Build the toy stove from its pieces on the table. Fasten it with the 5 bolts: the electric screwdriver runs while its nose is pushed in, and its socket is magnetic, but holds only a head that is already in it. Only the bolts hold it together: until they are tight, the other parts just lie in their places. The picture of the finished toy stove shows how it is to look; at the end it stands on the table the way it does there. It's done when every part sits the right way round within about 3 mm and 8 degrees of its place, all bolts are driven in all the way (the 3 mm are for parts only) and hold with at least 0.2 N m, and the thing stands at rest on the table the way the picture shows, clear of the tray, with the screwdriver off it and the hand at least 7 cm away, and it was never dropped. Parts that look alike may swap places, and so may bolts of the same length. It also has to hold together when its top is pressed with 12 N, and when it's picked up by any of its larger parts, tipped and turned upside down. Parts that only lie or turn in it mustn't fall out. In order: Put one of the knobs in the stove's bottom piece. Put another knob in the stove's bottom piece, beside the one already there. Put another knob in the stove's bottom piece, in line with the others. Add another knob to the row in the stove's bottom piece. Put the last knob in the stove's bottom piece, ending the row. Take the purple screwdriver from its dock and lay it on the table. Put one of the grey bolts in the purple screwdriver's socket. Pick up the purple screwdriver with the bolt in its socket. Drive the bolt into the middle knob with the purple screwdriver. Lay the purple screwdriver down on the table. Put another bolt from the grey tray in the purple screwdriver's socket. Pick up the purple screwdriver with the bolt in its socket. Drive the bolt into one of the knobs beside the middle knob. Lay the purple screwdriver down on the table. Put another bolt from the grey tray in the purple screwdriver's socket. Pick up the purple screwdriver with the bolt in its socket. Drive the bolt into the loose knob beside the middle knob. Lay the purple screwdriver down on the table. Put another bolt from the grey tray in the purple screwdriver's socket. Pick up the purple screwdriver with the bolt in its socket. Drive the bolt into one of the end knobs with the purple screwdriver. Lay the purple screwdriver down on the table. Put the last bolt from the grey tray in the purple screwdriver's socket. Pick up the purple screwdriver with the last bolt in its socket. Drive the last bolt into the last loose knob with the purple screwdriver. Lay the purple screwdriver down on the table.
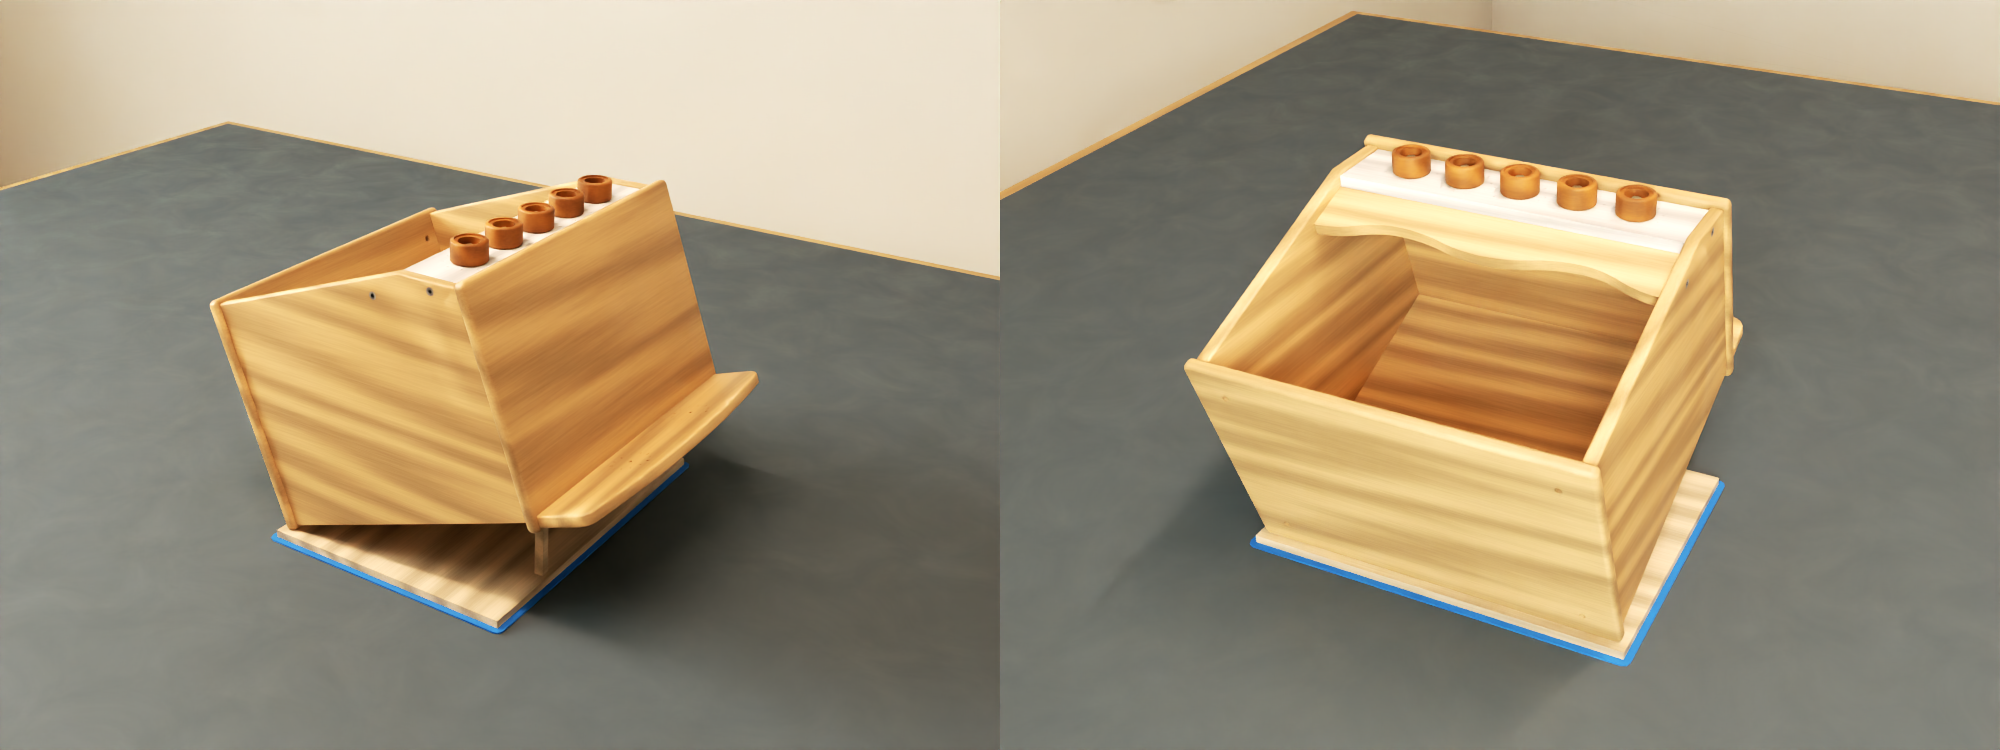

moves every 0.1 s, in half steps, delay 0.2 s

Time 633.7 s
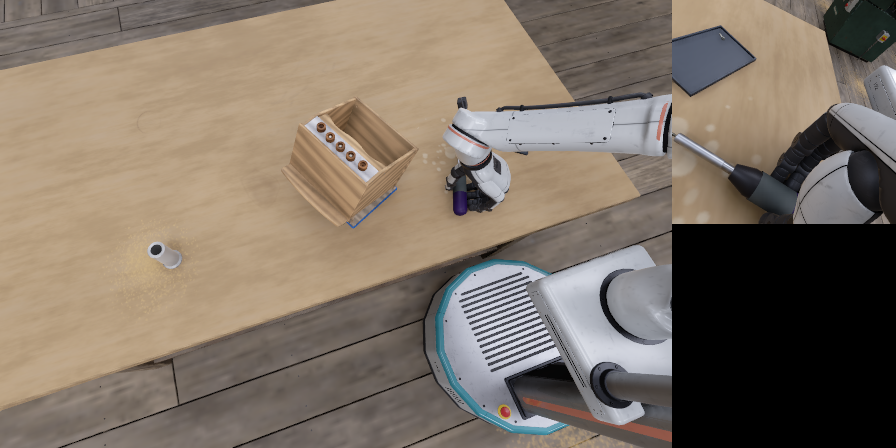C569 R584697353482598508598519491034t521533677i530588679m506589678r482589673l461584655e631573301

Rt502529492i499485495m500492497
Ri499484495m500491497l500499500
Rr501495499
hold
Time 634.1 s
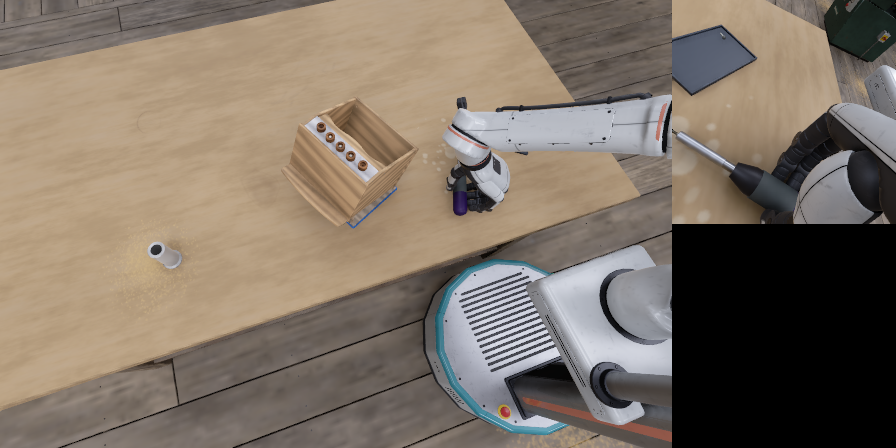C569 R583697353482598508598519491030t521537676i530588678m505588677r482588673l461586655e631573301

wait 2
R501498498
R501492498
R501486498
R503476499t501528492
R503468499
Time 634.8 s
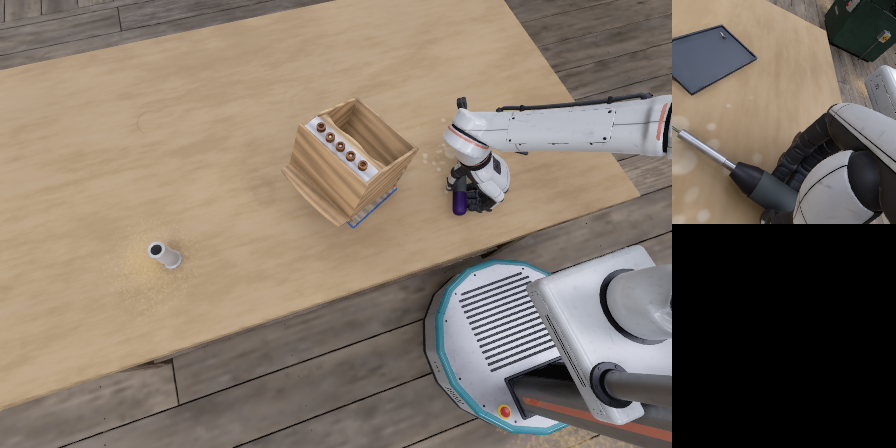C569 R583697353481598508598519491030t522536676i529588678m505588677r483587673l461585655e631573301

R503464499
R503466499
R503478499t500528492
hold
